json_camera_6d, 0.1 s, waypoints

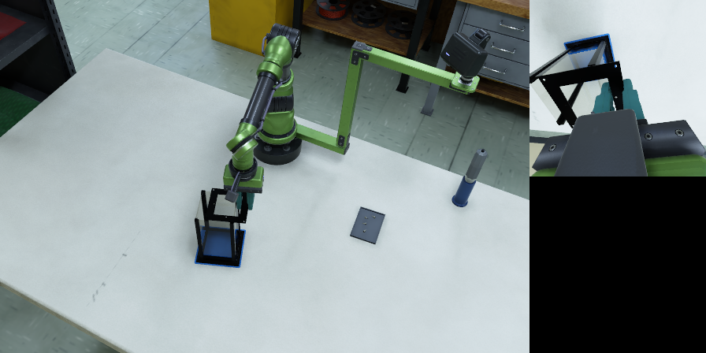R -51 68 1417, 1 65 76, 99 7 -7, 18. Camera 1326, 1 -65 -76
{"arm": {"position": [-0.051, 0.068, 1.417], "rotation": [0.103, -0.756, 0.647, 0.995, 0.075, -0.071], "gripper": 0.018}}

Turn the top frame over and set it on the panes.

{"arm": {"position": [-0.051, 0.069, 1.417], "rotation": [0.100, -0.754, 0.649, 0.995, 0.069, -0.073], "gripper": 0.014}}
